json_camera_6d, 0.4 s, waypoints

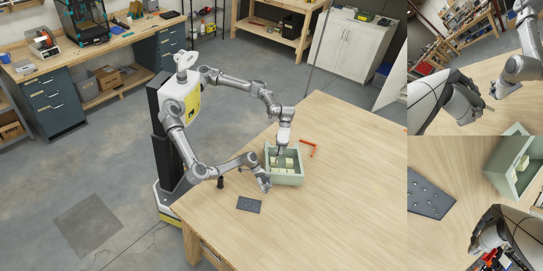R 371 341 1708, 21 91 -36, 67 14 73, 0, tips 18 43 122, 19 59 124, 7 47 75, -11 43 71. L 429 85 1655, 6 70 71, 22 -71 67, 22, tips 15 -31 133, 27 -69 134, 6 -69 134, -11 -46 61. Base. Camera 1554, -1 -74 -68
{"right": {"position": [0.371, 0.341, 1.708], "rotation": [-0.716, 0.396, 0.575, 0.666, 0.141, 0.732], "gripper": 0.000, "thumb": [0.018, 0.043, 0.122], "index": [0.019, 0.059, 0.124], "middle": [0.007, 0.047, 0.075], "ring": [-0.011, 0.043, 0.071]}, "left": {"position": [0.429, 0.085, 1.655], "rotation": [-0.974, -0.111, 0.197, 0.217, -0.706, 0.675], "gripper": 0.022, "thumb": [0.015, -0.031, 0.133], "index": [0.027, -0.069, 0.134], "middle": [0.006, -0.069, 0.134], "ring": [-0.011, -0.046, 0.061]}, "base": [0.000, 0.000, 0.000]}

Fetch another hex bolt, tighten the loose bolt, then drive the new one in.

{"right": {"position": [0.322, 0.384, 1.706], "rotation": [-0.953, 0.111, 0.282, 0.298, 0.163, 0.941], "gripper": 0.000, "thumb": [0.018, 0.041, 0.122], "index": [0.019, 0.061, 0.124], "middle": [0.007, 0.047, 0.077], "ring": [-0.011, 0.043, 0.072]}, "left": {"position": [0.500, 0.073, 1.725], "rotation": [-0.998, 0.006, 0.069, 0.043, -0.720, 0.693], "gripper": 0.008, "thumb": [0.008, -0.066, 0.117], "index": [0.024, -0.054, 0.129], "middle": [0.006, -0.054, 0.127], "ring": [-0.011, -0.046, 0.061]}, "base": [0.000, -0.001, 0.001]}
